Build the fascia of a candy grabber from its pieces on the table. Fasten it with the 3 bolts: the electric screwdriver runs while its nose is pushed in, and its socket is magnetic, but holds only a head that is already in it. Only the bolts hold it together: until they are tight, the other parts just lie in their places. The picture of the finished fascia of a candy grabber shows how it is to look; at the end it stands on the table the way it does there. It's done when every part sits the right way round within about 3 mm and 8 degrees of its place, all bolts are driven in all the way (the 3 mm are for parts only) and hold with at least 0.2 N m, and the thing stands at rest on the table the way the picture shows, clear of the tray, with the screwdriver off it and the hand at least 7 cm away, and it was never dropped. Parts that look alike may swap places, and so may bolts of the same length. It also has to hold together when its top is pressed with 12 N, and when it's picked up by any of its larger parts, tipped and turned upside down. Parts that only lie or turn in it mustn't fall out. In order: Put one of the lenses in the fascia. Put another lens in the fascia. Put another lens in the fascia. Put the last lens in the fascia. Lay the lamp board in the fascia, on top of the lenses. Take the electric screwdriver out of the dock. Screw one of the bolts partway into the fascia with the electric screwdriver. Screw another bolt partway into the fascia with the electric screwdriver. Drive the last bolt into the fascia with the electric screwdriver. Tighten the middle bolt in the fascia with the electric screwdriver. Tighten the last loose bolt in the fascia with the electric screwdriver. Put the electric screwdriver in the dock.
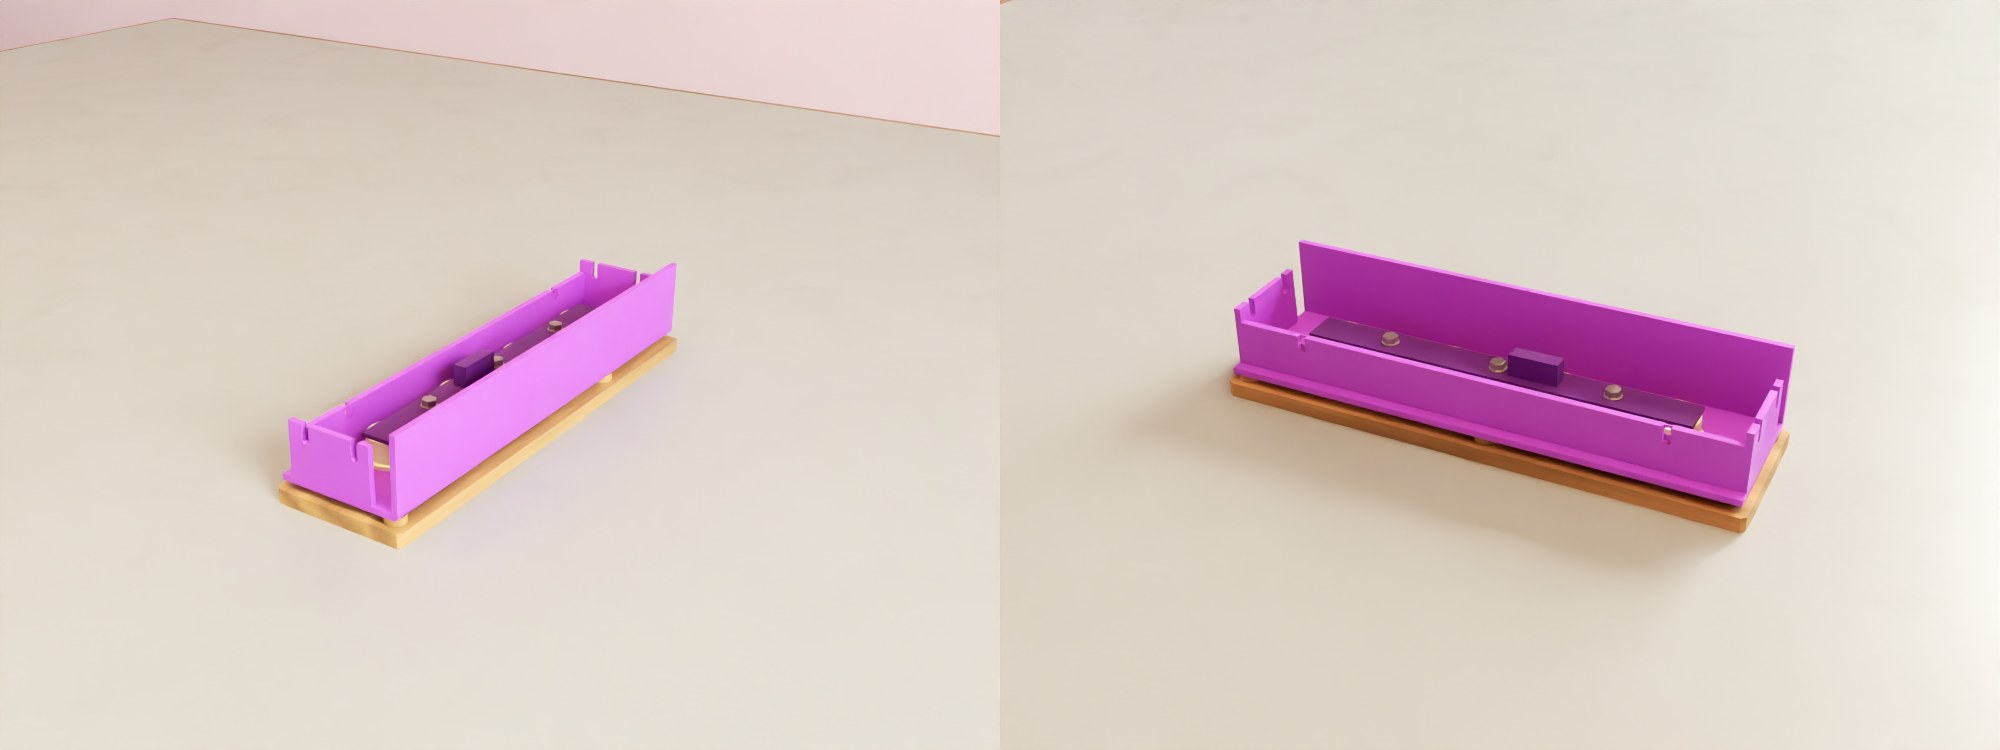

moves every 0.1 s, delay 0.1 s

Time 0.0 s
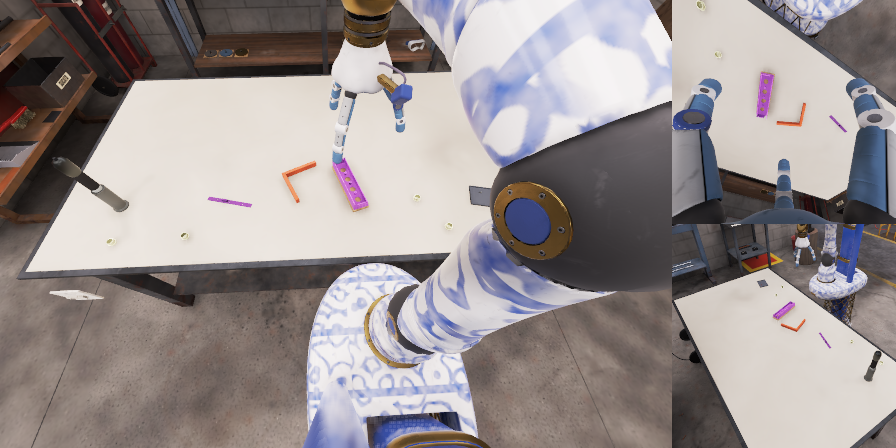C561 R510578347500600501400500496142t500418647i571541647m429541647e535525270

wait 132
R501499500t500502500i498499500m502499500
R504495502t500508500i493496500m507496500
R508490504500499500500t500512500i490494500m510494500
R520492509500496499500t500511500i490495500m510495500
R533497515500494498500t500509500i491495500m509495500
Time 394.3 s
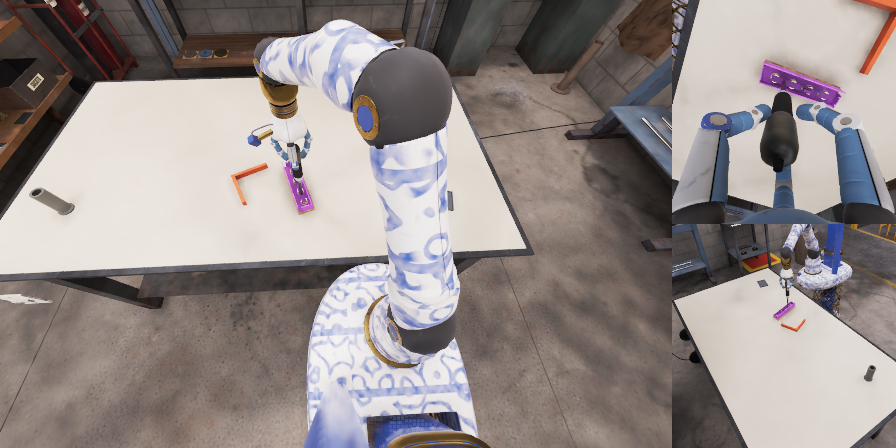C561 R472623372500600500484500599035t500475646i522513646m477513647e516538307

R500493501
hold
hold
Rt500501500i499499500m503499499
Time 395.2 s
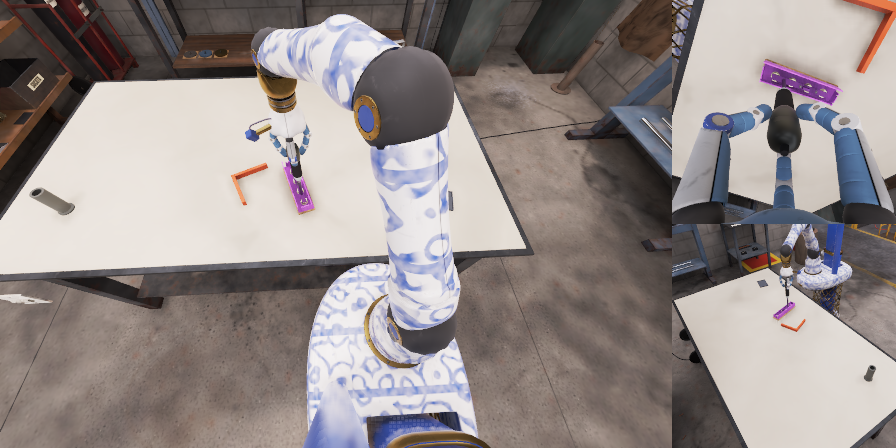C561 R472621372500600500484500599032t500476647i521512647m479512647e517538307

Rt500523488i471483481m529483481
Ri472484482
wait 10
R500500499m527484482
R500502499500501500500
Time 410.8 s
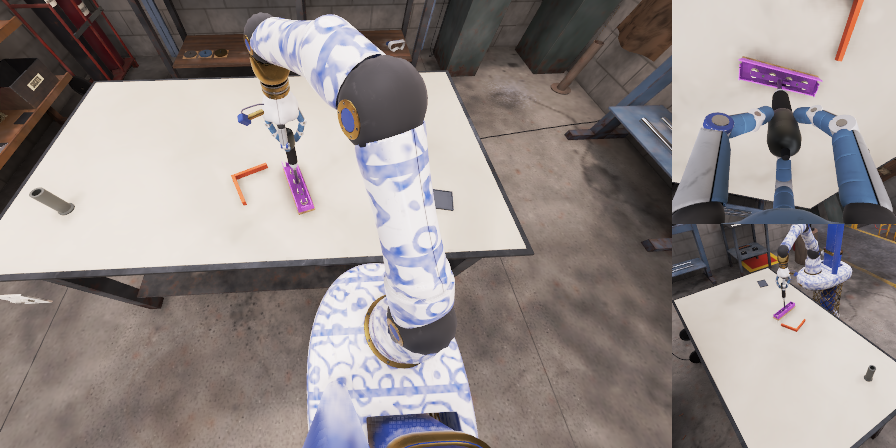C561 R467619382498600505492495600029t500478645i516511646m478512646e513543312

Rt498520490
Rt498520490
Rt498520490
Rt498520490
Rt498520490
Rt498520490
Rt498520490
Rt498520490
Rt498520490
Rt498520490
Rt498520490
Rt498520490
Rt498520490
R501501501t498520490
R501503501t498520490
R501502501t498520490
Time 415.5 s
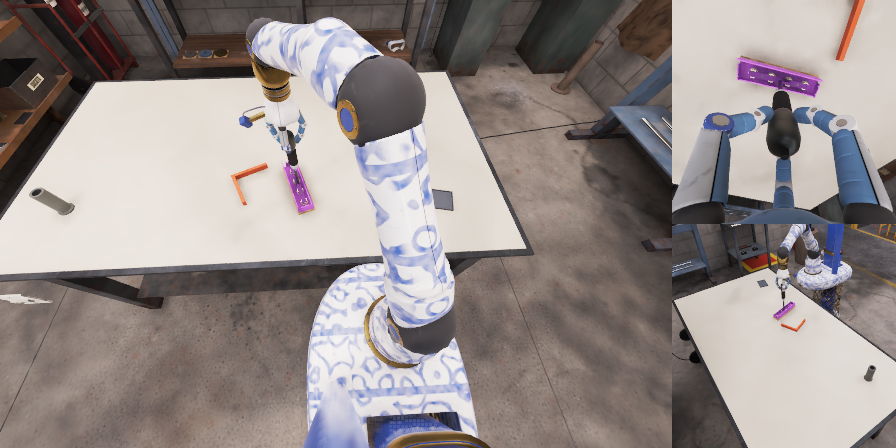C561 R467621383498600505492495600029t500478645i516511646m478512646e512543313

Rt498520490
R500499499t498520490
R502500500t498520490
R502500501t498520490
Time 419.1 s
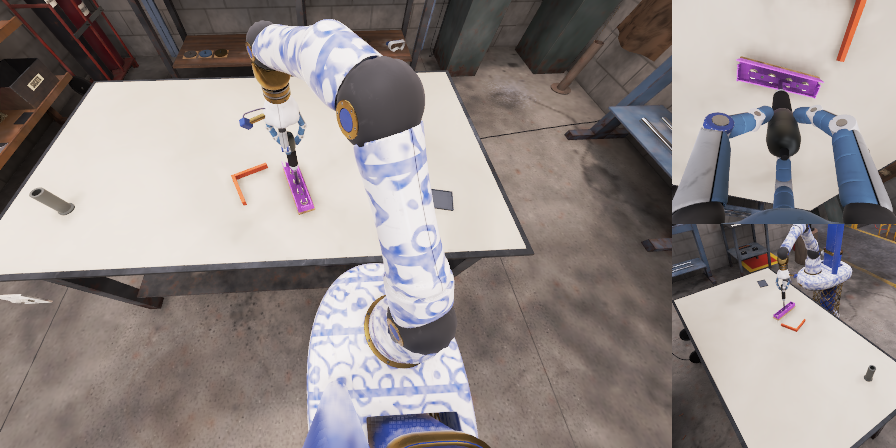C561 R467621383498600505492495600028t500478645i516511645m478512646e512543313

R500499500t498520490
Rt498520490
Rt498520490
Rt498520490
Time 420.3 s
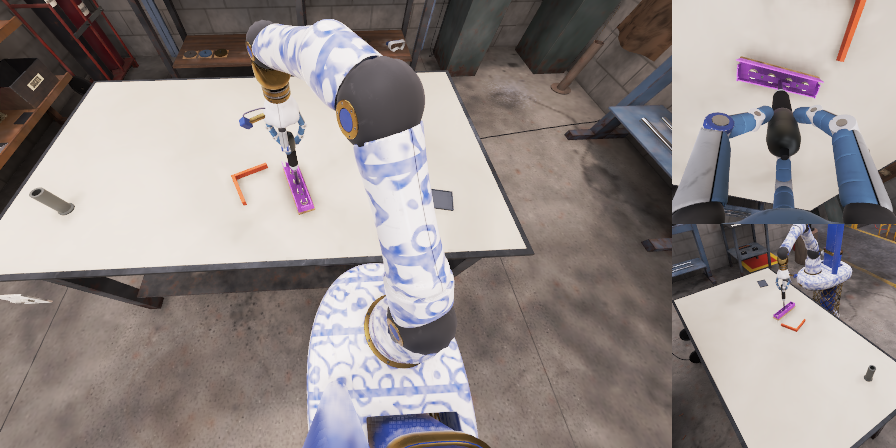C561 R467621383498600505492495600028t500478645i517511646m478512646e512543313

Rt498520490
Rt498520490
Rt498520490
Rt498520490
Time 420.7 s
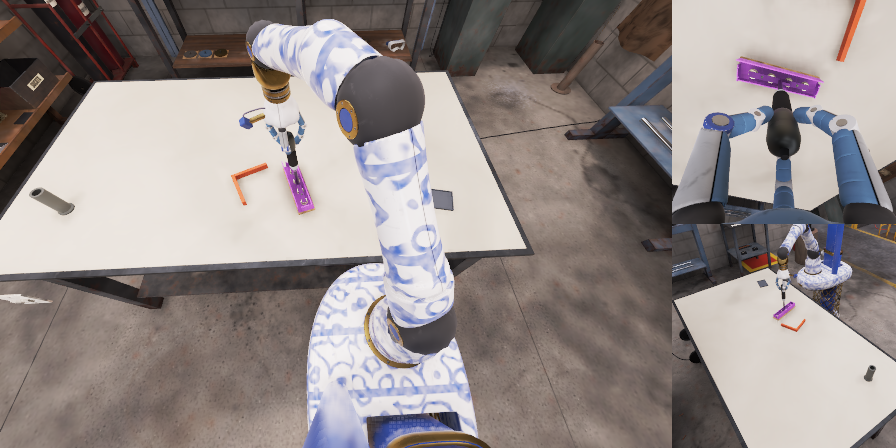C561 R467621383498600505492495600028t500478645i517511646m478512646e512543313

R500501500500501501500t498520490
R501503500t498520490
R501504500500501500500t498520490
R500505500t498520490
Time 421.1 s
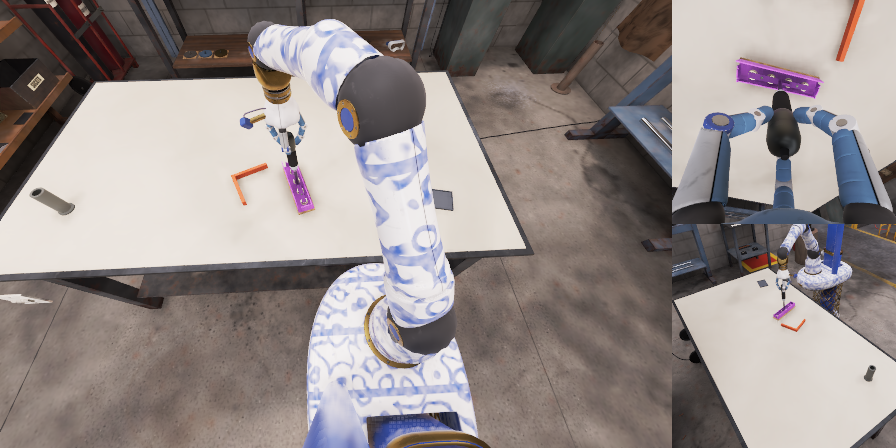C561 R467622383497600505493495600028t500478645i516511645m478512646e512543313

R500505500500501500500t498520490
R500505500500502500500t498520490
Rt498520490
Rt498520490
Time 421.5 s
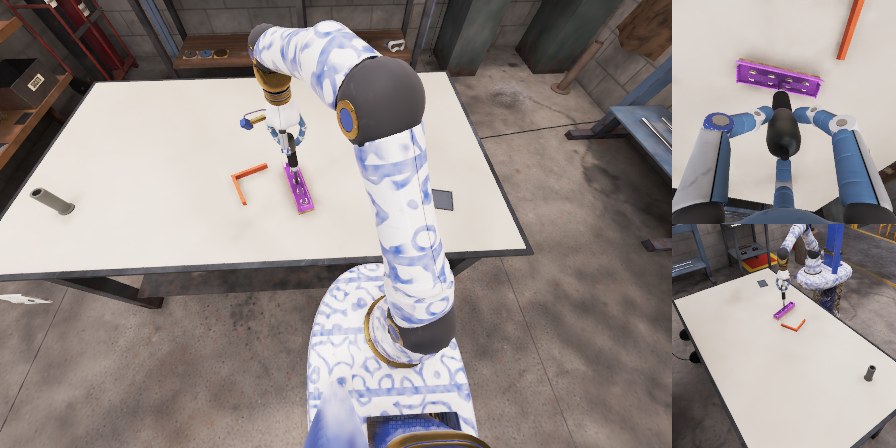C561 R467623383497600505495495600028t500478645i517511645m478512646e512543313

R500503500500501500500t498520490
Rt498520490
R500504500500502500500t498520490
R500504501t498520490
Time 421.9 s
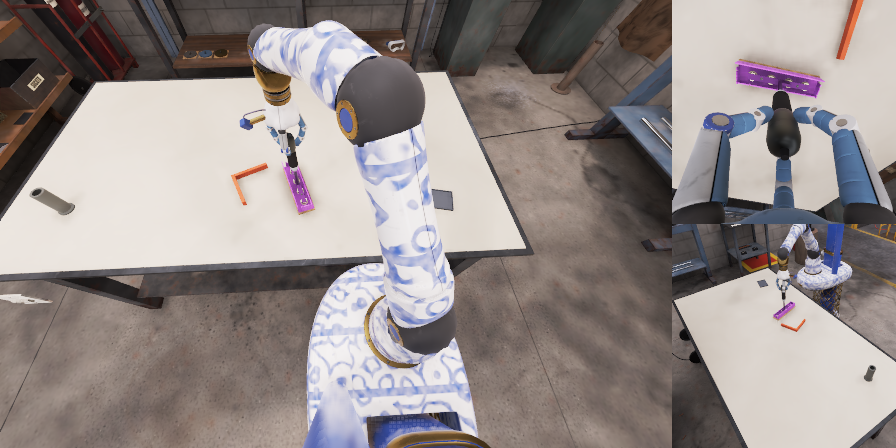C561 R467623383497600505497495600028t500478645i517511645m478512646e512543313

Rt498520490
R500504500500501499500t498520490
R500504500t498520490
R500504501500501500500t498520490
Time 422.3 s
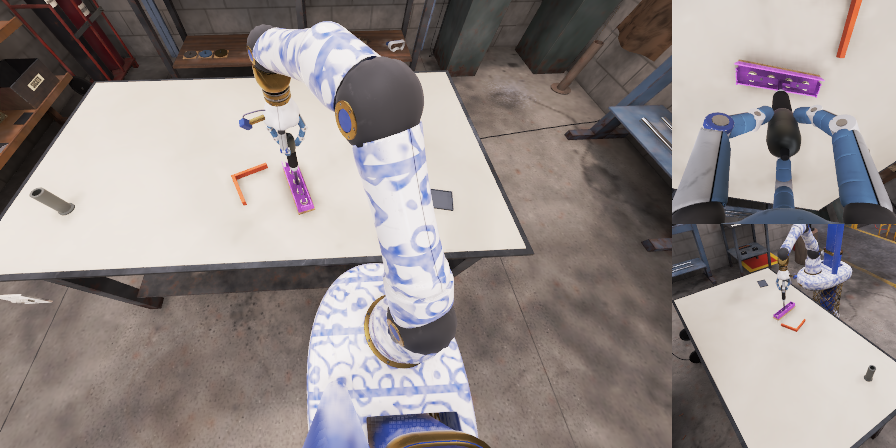C561 R467623383498600505498495600028t500478645i517511645m478512646e512543313

R501504501500502500500t498520490
Rt498520490
R500503500499501500500t498520490
R500503500499501500500t498520490
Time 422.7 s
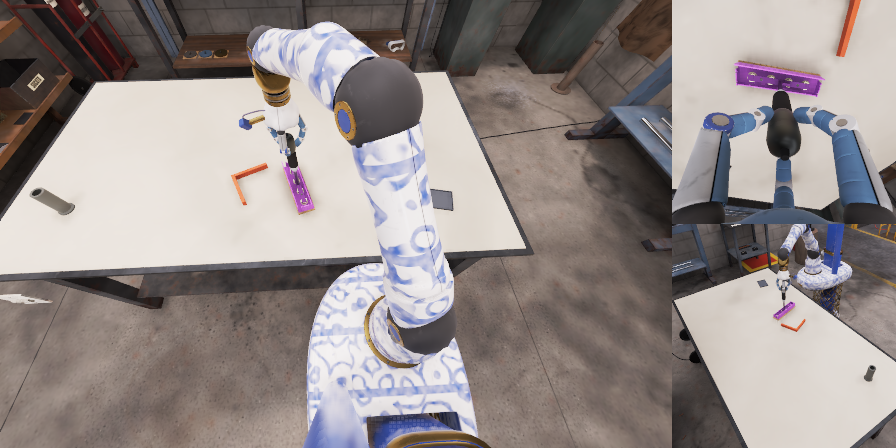C561 R467623383498600506500495600028t500478645i517511645m478512646e512543313

R501503501500502500500t498520490
Rt498520490
R500503501500501500500t498520490i479495491m531475475
R500499500500500500500t499519490i473504491m522469477
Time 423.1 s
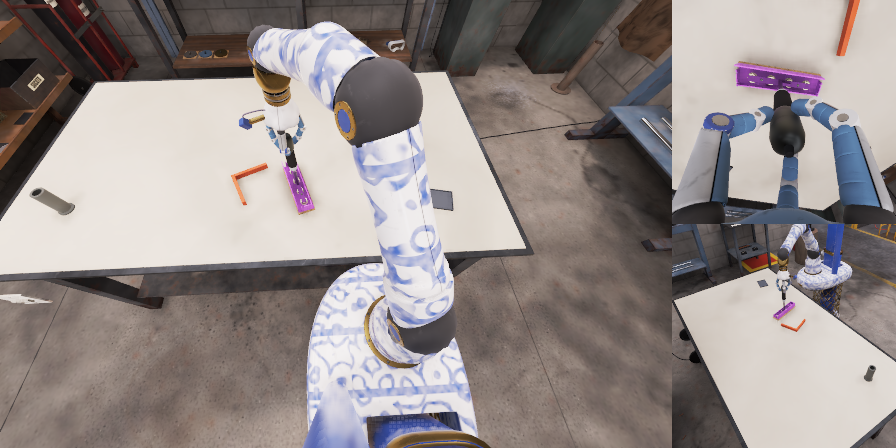C561 R467623383498600505501495600029t500479645i525503645m490519643e512543313

Rt499519491i471507491m516468480
Rt499520491i471505491m517469480
Rt499521490
Rt499521490i477501491
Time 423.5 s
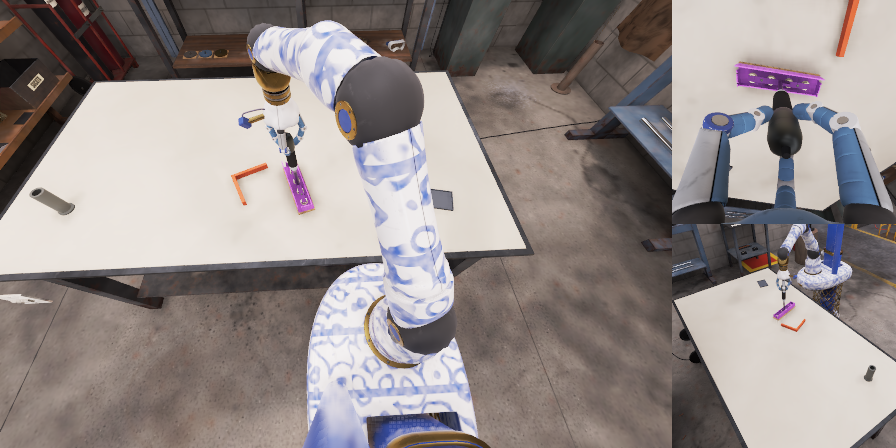C561 R467622383498600505501495600029t500478645i518510646m479513645e512543313

Rt499521490m527474479
Rt499521489i482497492
Rt499518492i488497495m528480483
R500501501t499516493i492497496m527483485
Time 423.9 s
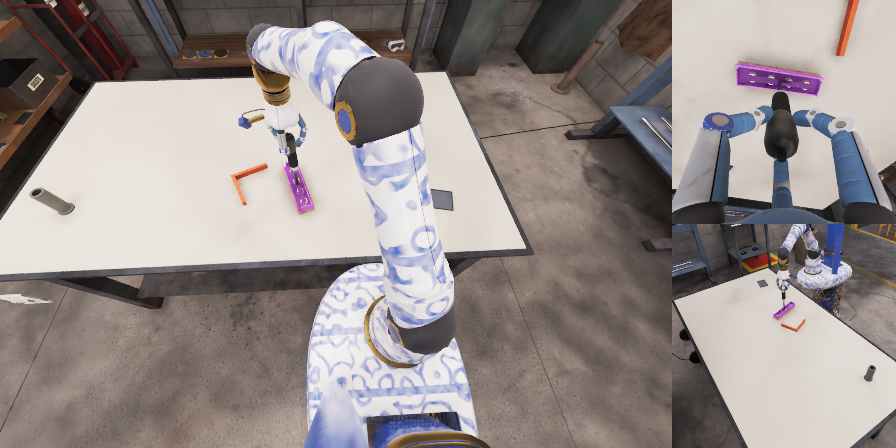C561 R467622383498600505501495600029t500478645i513513645m474509645e512543313

R500500501t499515494i493498497m526485487
R500500500t499514494i494497497m524486488
Rt499513494i494498497
Rt499512495i494498497m522486489
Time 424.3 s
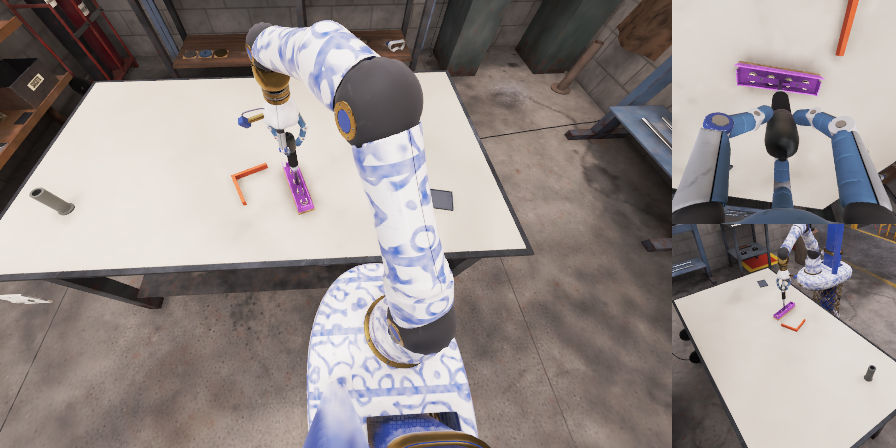C561 R467622383498600505501495600030t500477646i515512645m475510646e512543313

Rt499512495
Rt499512495i494498497m521486489
Rt499512495m521487490
Rt499511495i495497498
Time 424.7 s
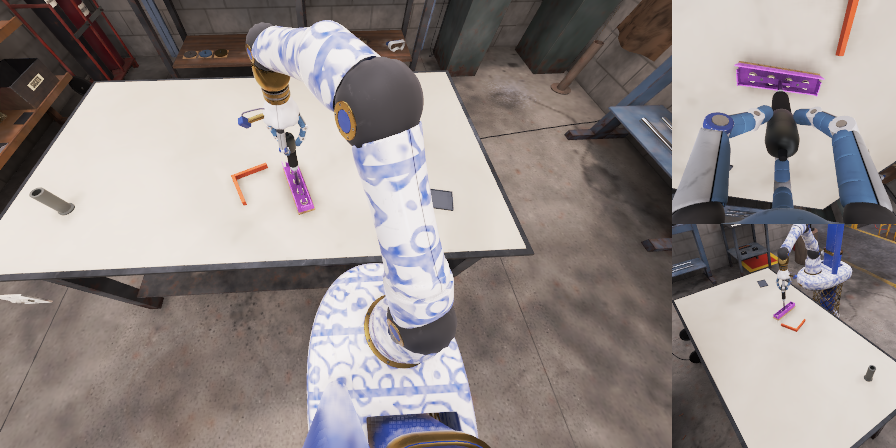C561 R467622383498600505502495600030t500477646i515512645m475511646e512543313

Rt499511495
Rt499511495
Rt499511495m520487490
Rt499511495
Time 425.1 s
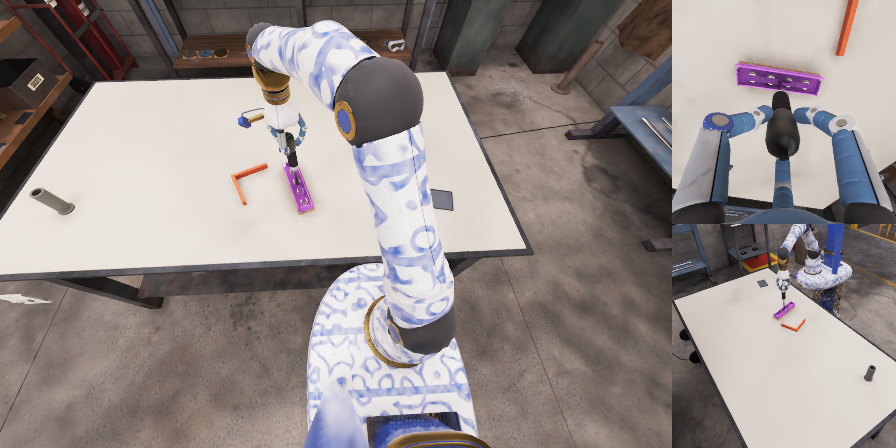C561 R467622383498600505502495600030t500477646i516512646m476511646e512543313

Rt499511495i493498497
Rt499511495
Rt499511495
Rt499511495
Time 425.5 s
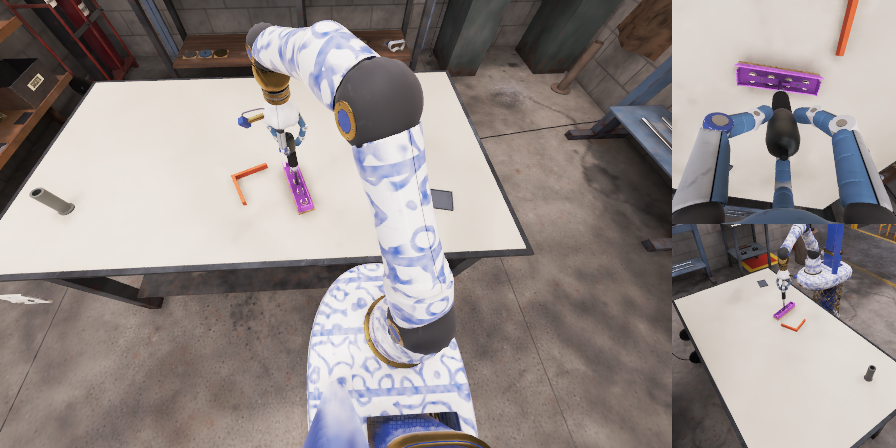C561 R467622383498600505502495600030t500477646i516512646m476512646e512543313

Rt499511495
Rt499511495
Rt499511495i493497497
Rt499511495
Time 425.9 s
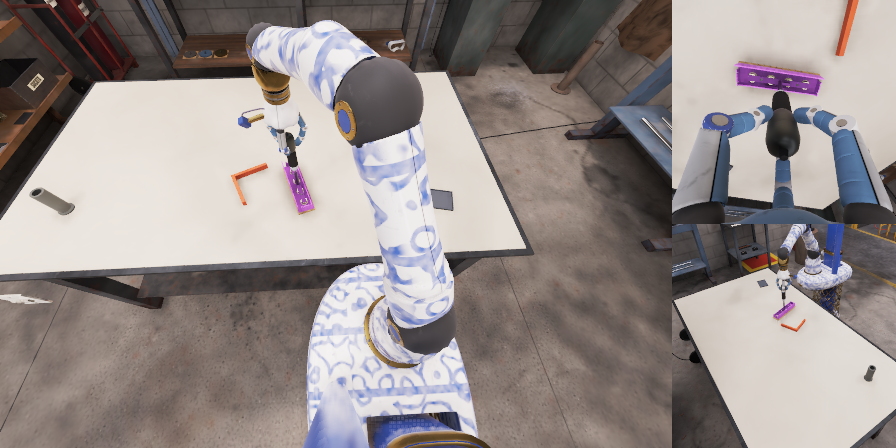C561 R467622383498600505502495600030t500477646i516512646m476512646e512543313

Rt499511495m520487490
Rt499511496
Rt499511496
Rt499511496
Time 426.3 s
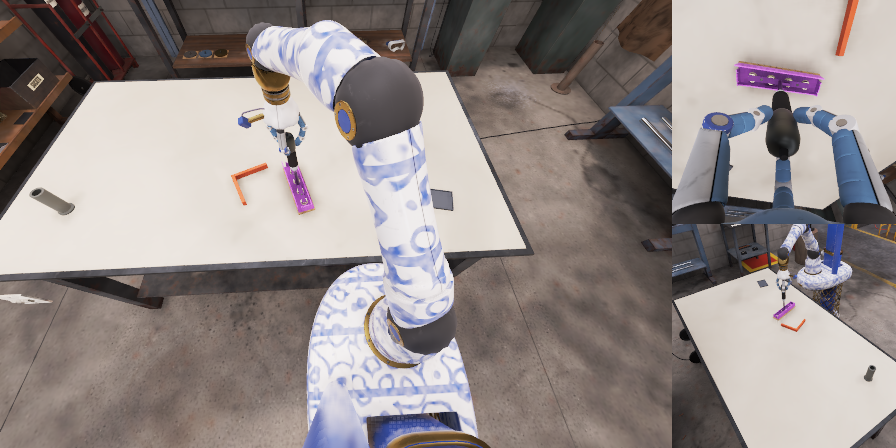C561 R467622383498600505502495600030t500477646i517511646m477512645e512543313

Rt499511495
Rt499511495
Rt499511495m520488491
Rt499511495
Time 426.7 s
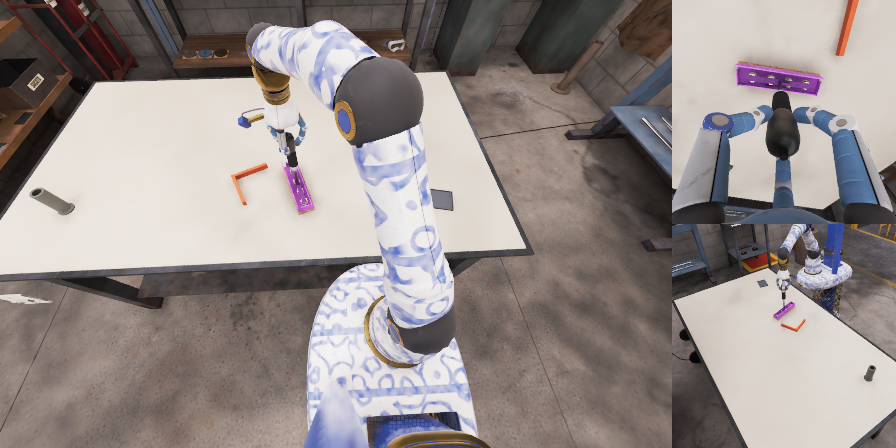C561 R467622383498600505502495600030t500477646i517511646m477512645e512543313

Rt499511496
Rt499511496m519487491
Rt499511496
Rt499511495
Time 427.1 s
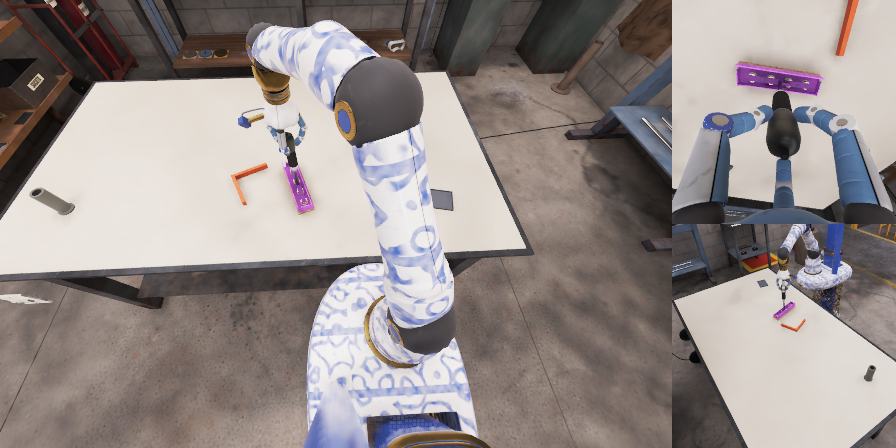C561 R467622383498600505502495600030t500477646i517511646m477512645e512543313

Rt499511495
Rt499511495
Rt499511496
Rt499511496
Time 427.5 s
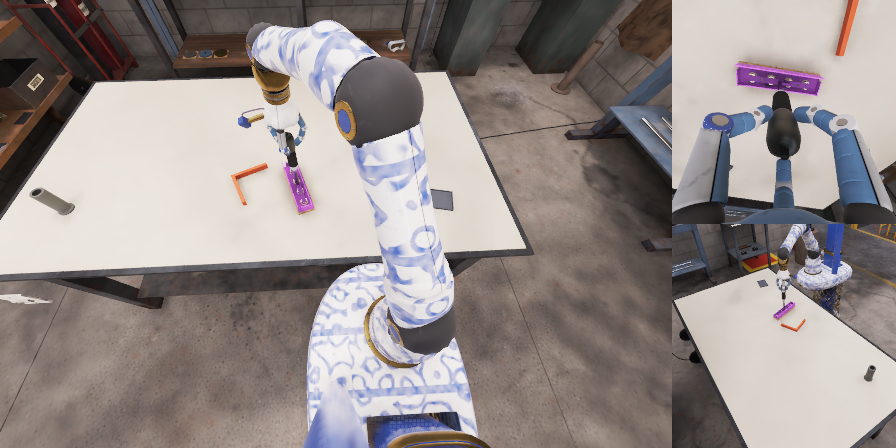C561 R467622383498600505502495600030t500477646i517511646m477512645e512543313

Rt499511496
Rt499511495
Rt499511495
Rt499511495
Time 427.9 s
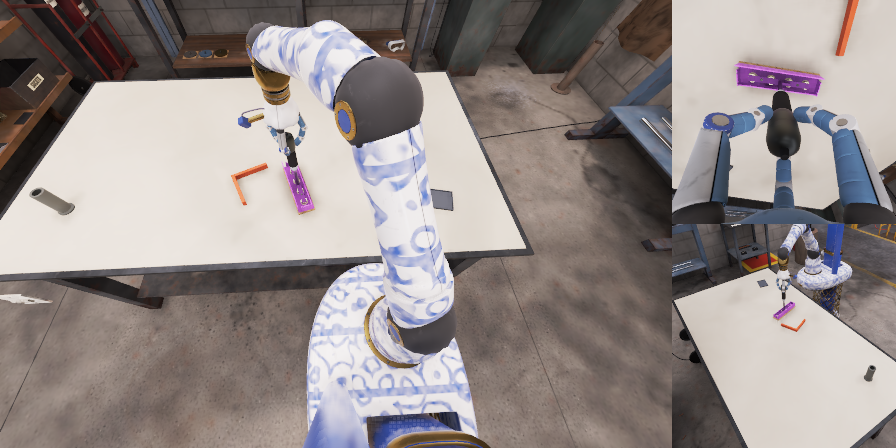C561 R467622383498600505502495600030t500477646i517511646m477512645e512543313

Rt499511495
R506500500500500503500t499517492i483493492m528481483
R515500501500500509500t499521489i479490488m532479478
R523502502499500514500t499521489m533479478
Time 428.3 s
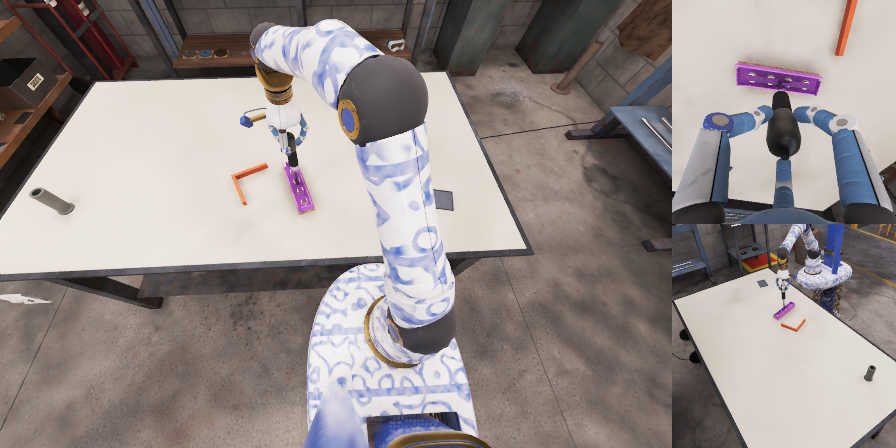C561 R468622383495600505502495600029t500477646i517511646m478512645e513542312

R527504502498500516500t499521489m530480480
R528505502498499517500t499521489m530481481
R528507501499499517500t499521490
R528509502499500517500t499521490
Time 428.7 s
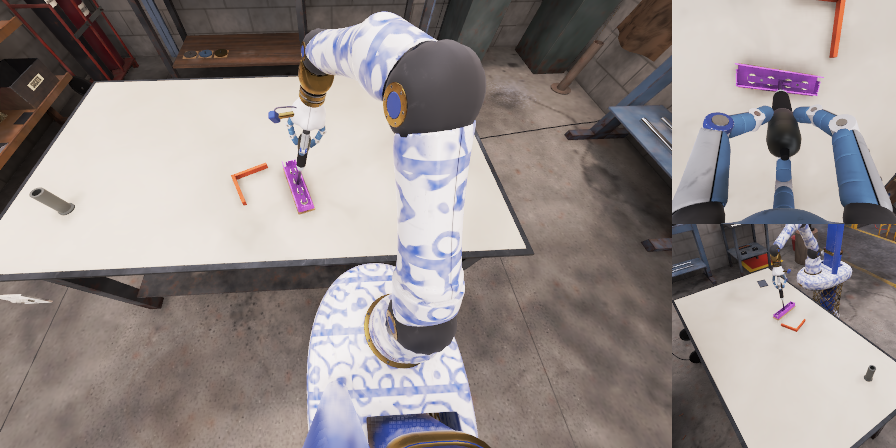C561 R480624383469595504502497600029t500478645i517511646m478512645e528537310

R527512502498500517500t499521490
R521509502499499513500t499521490
R511503501500500507500t499521490
R500496499500500501500t499521489i480490489
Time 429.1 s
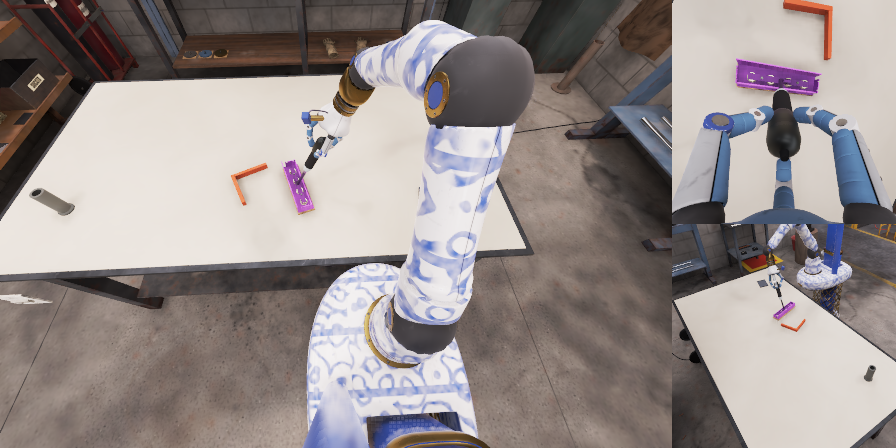C561 R488627384453588503503498600029t500478645i517511645m478512646e535538310

R495488499500500498500t498521489
R491478501500500493500t498521489
R483469502500500488500t498521490
R473468507500500484500t498521489
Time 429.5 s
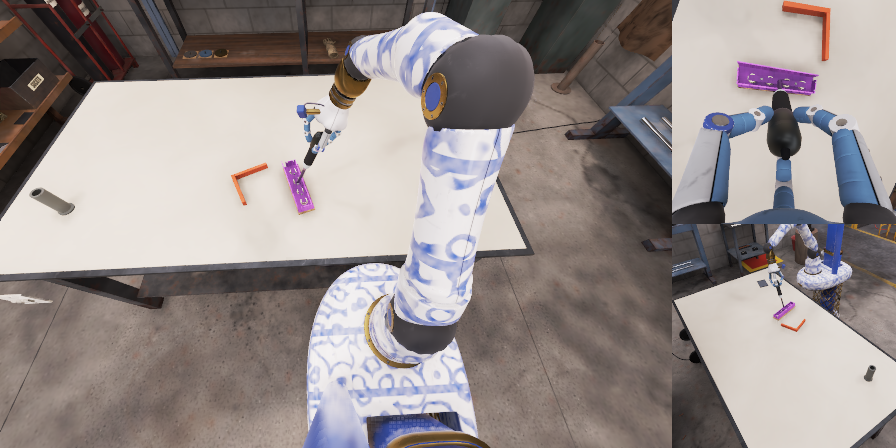C561 R486621384459591503503498600029t500478645i517511646m478512646e534537309

R466472515501500482500t498521489i480491489
R462485521501500482500t498521489
R461501523501500482500t498521489
R465512518501500484500t498520490
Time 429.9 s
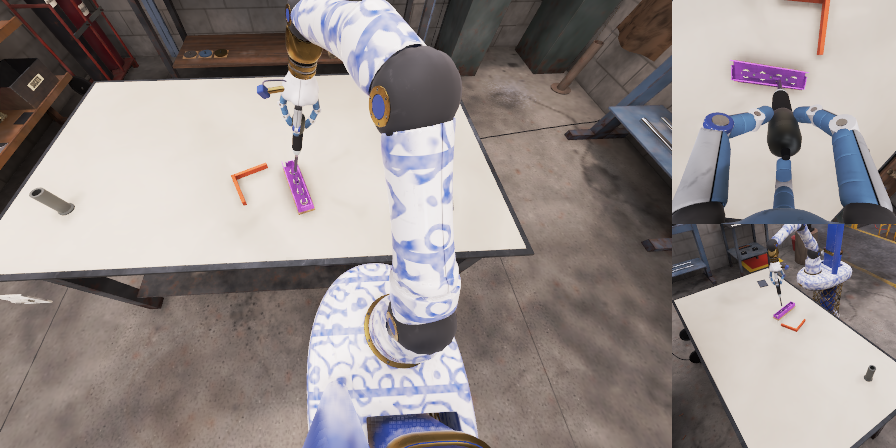C561 R472612391483598503502497600029t500478645i517511646m478512646e521541314

R473516509501500487500t498520490
R484513502501500492500t498520490i481491490
Rt498520490
Rt498520490
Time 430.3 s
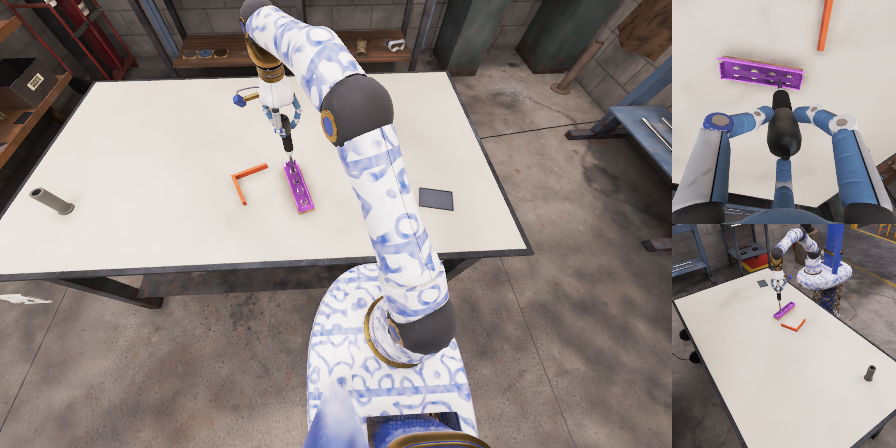C561 R463618394499600504501496600029t500478645i517511646m478512646e507554323

Rt498520490m531480480
Rt498520490
Rt498520489m530481480
Rt498520489i480491489
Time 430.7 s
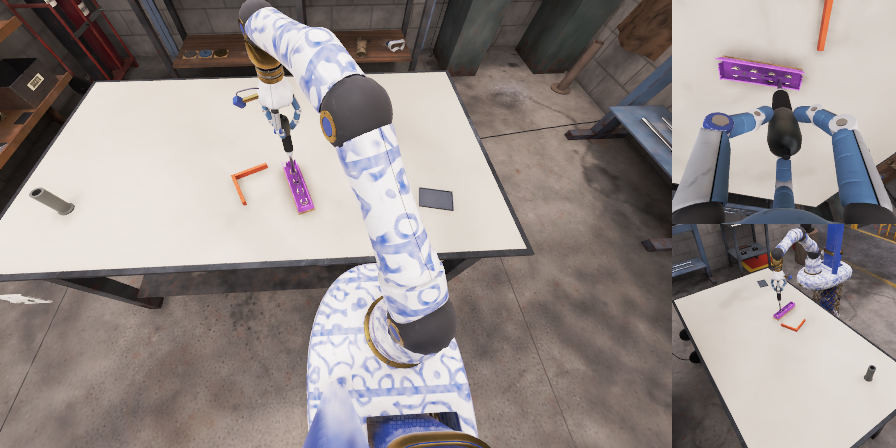C561 R463618394499600504501496600029t500478645i518511646m478512646e507554323

Rt498520490
Rt498520490
Rt498520490
Rt498520490
Rt498520490
Rt498520490
Rt498520490
Rt498520490
Rt498520490i480492489
Rt498520490m529480480
Rt498520490
Rt498520491
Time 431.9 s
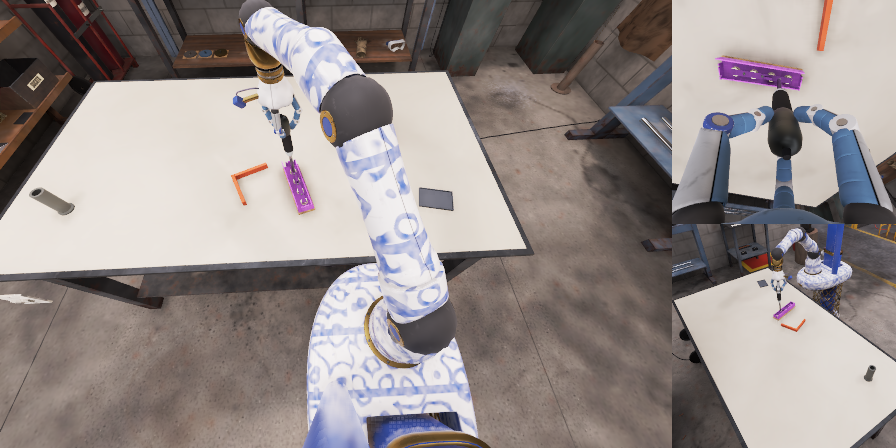C561 R463618394499600504501496600029t500478645i518511646m478512646e507554323

Rt498520491
Rt498520491
Rt498520490
Rt498520490
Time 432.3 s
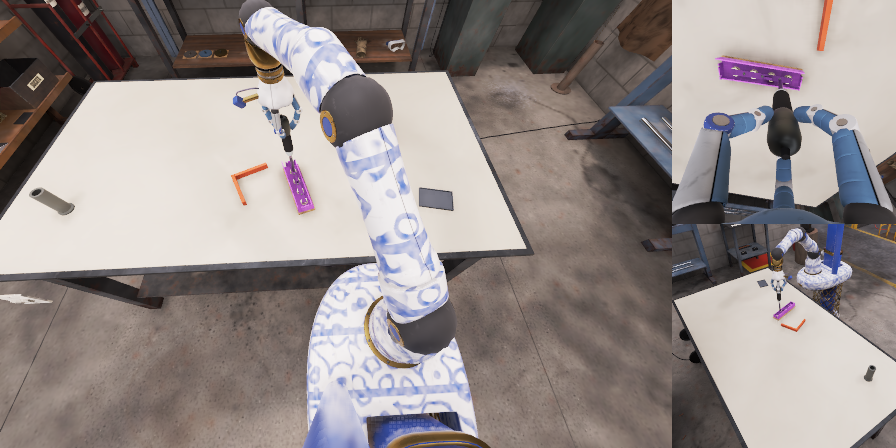C561 R463618394499600504501496600029t500478646i517511646m478512646e507554323

Rt498520490
Rt498520490
Rt498520490
Rt498520490
Rt498520490
Rt498520490
Rt498520490i479492489
Rt498520490
Rt498520490m529480481
Rt498520490
Rt498520490
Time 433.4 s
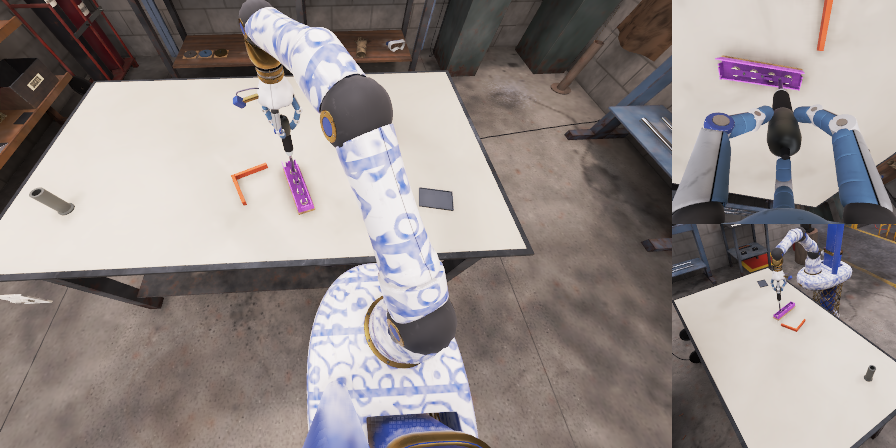C561 R463618394499600504501496600029t500478646i517511646m478512646e507554323

Rt498520490
Rt498520490
Rt498520490
Rt498520490
Rt498520490
Rt498520490
Rt498520490m530481481
Rt498520490
Rt498520490
Rt498520490m530481480
Rt498520490
R500500500t498520490
R500502501t498520490
R499503502t498520490
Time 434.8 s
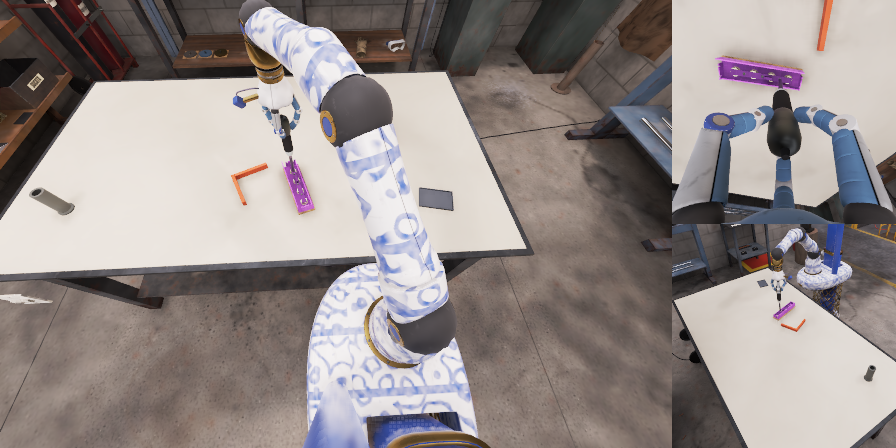C561 R463618394499600504501496600029t500478646i517511646m478512646e507554323

R499503502t498520490
R500502501t498520490
R500501499t498520490
R500501499t498520490
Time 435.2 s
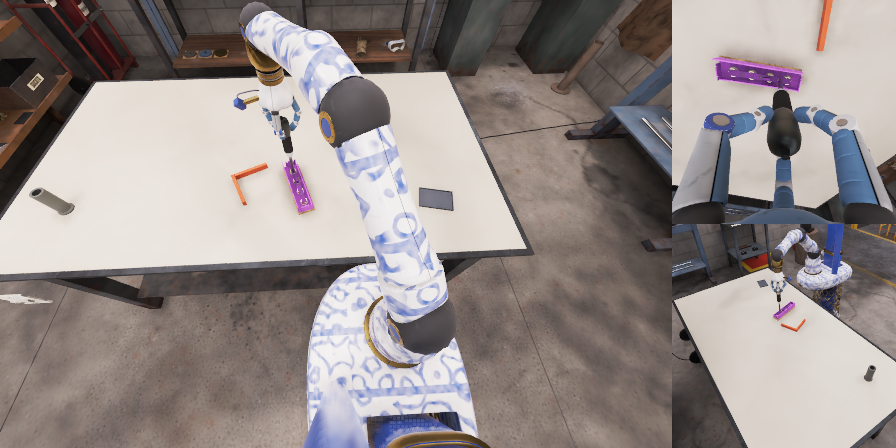C561 R463620395499600504501496600029t500478646i517511646m478512646e507555323

Rt498520490
R501500499t498520490
Rt498520490
R501499499t498520490
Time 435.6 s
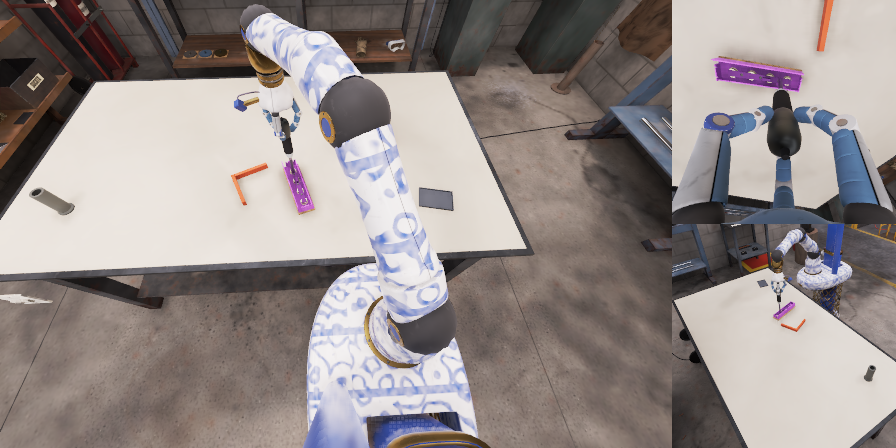C561 R463621395499600504501496600029t500478646i517511646m478512646e507555323

Rt498520490
R500500500t498520490
Rt498520490
R500500499t498520490
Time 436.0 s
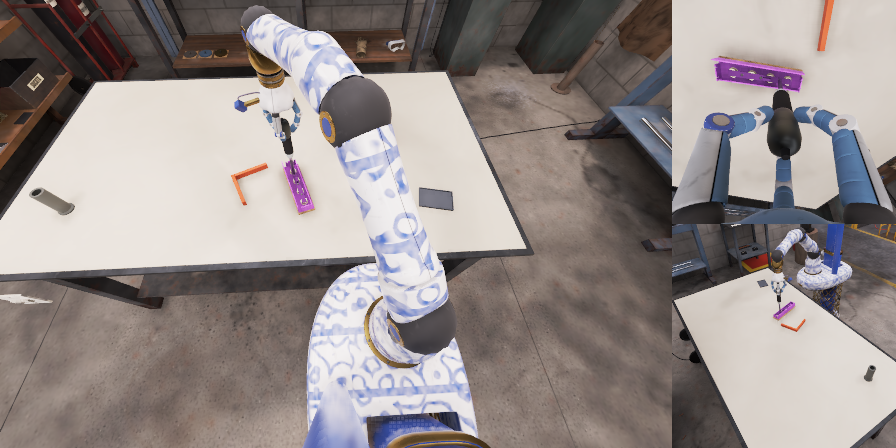C561 R463621395499600504501496600029t500478646i517511646m478512646e507554323

R500499499t498520490
Rt498520490m530481481
Rt498520490
Rt498520490
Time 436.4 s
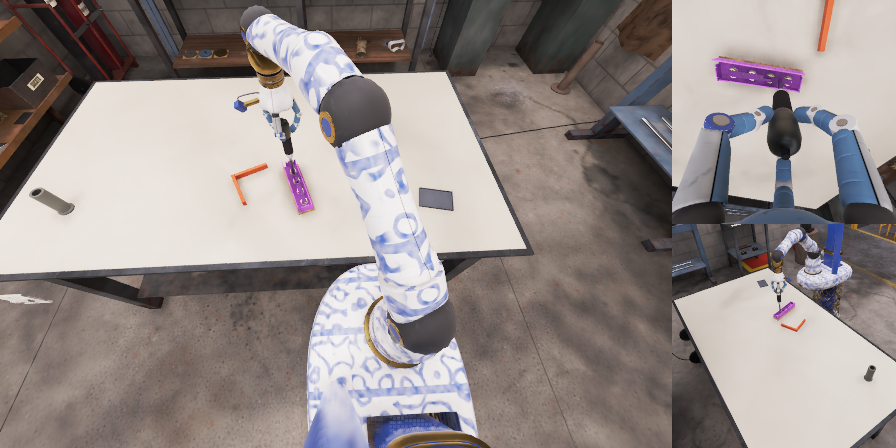C561 R463621395499600504501496600029t500478646i517511646m478512646e507554323

Rt498520490i479491488
Rt498520490
Rt498520490
Rt498520490
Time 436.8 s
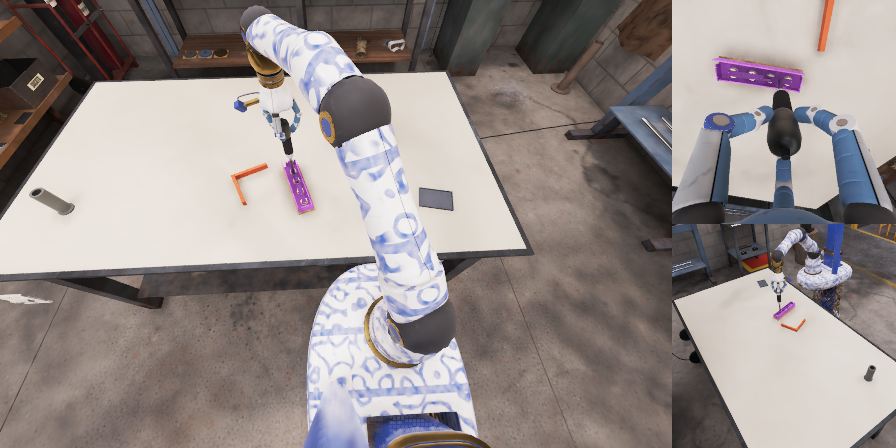C561 R463621395499600504501496600029t500478646i517511646m478512646e507554323

Rt498520490
Rt498520490
Rt498520490
Rt498520490
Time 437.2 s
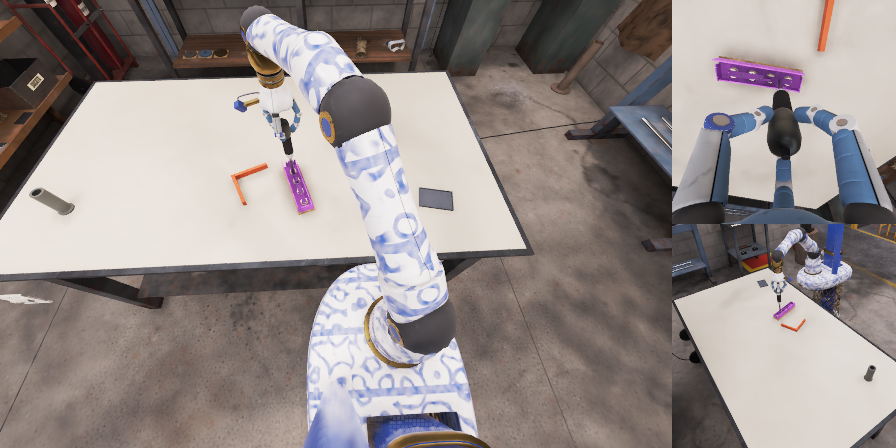C561 R463621395499600504501496600029t500478646i517511646m478512646e507554323

Rt498520490
Rt498520490
Rt498520490
Rt498520490
Rt498520490
Rt498520490
Rt498520490
Rt498520490
R501499499t498520490
Rt498520490
R501499499t498520490
R501499499t498520490
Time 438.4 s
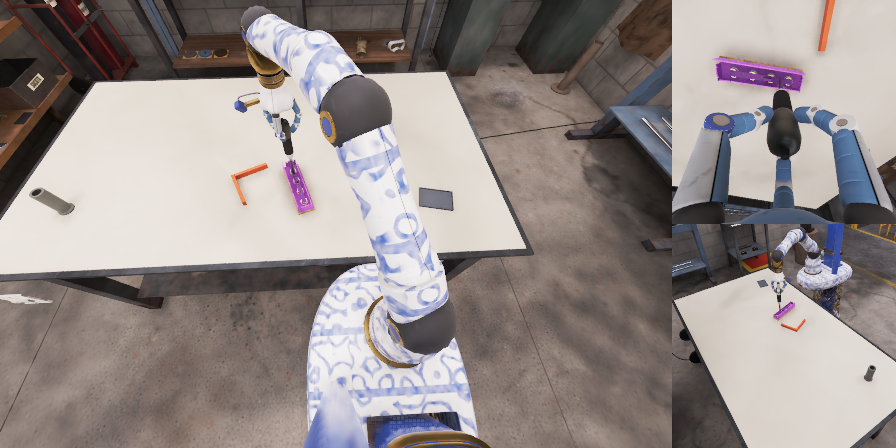C561 R463621394499600504501496600029t500478646i517511646m478512646e507554323

Rt498520490
R501499499t498520490
R501499499t498520490
Rt498520490
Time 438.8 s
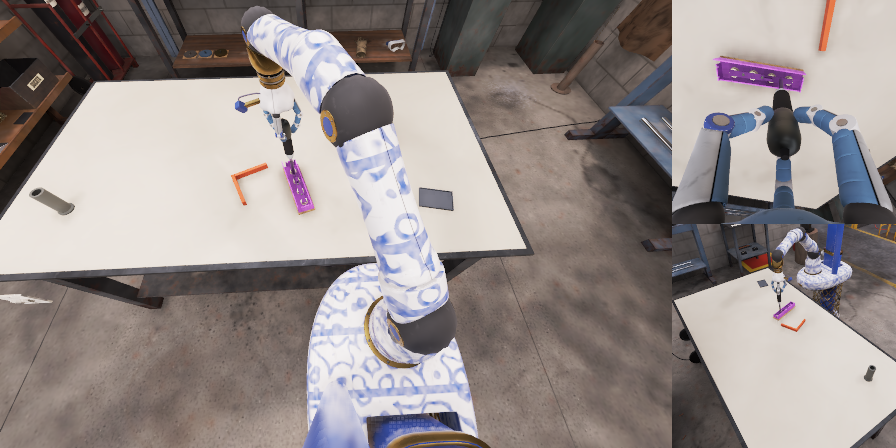C561 R463621394499600504501496600029t500478646i517511646m478512646e507554323

R501500501t498520490m530482481
R500500501t498520490
R498499501t498520490
R498499499t498519490
R499500498t498519490
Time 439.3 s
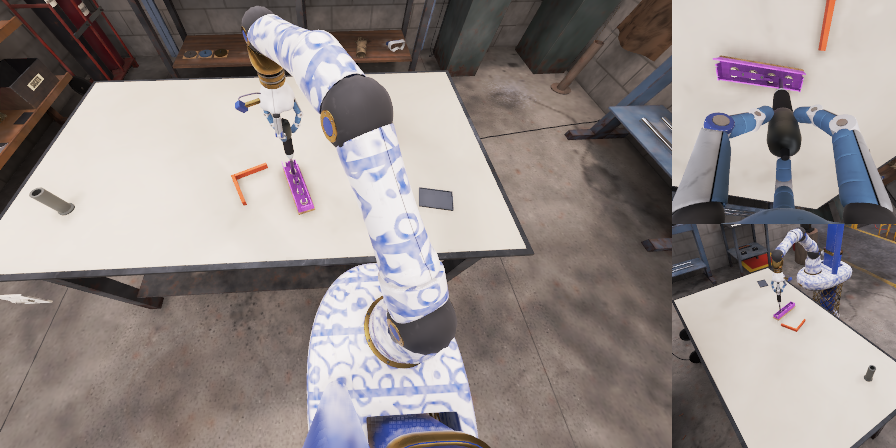C561 R463621394499600504501496600029t500478646i517511646m478512646e507554323

R501499499t498519490
Rt498519491
Rt498519490
Rt498519490
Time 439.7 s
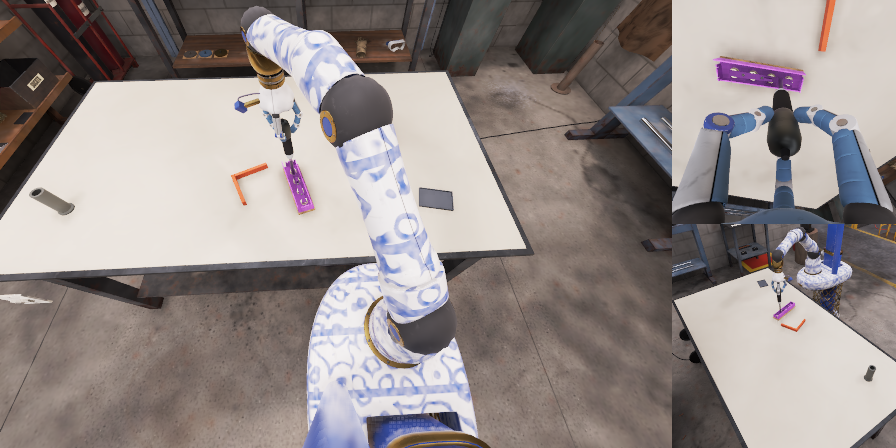C561 R463621394499600504501496600029t500478645i517511646m478512646e507554323

Rt498519490
Rt498519490
Rt498519491
Rt498519491
Rt498519490
Rt498519490
Rt498519490
Rt498519490
Rt498519491
Rt498519491
Rt498519490
Rt498519490
Rt498519490
R501499500t498519490
Rt498519490
R502500500t498519491
